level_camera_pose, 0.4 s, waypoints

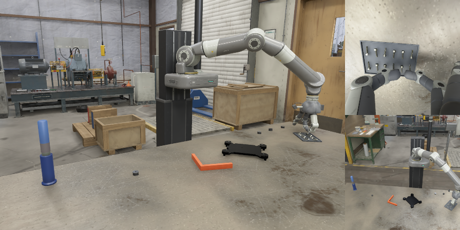R 767 398 1361, 0 100 -2, 9 2 100, 8, tips 0 -17 158, 30 125 157, 0 14 160, -30 125 157. Base. Camera 426, 0 22 98, 100 0 0
R692600590500600498509502600008t500500500i500500500m500500500r500500500 B500500500

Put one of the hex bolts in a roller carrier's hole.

R691604590500600498508502600008m500501501r500501500
